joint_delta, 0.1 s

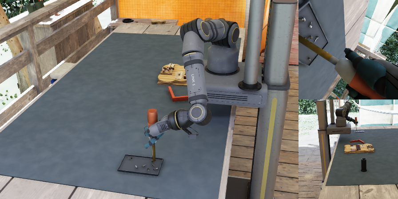R joints -66 68 30 77 -102 88 58, 282 450 132, 70 -59 -39, 61 79 -8, 0, tips 58 79 65, 17 26 69, 4 21 56. Torso joints 590. Base. Camera -47 1532 831, 25 -85 -46, -97 -26 -4

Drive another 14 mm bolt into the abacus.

R528490506538486494519500t497501502i500499493m501503494 T497 B500500500
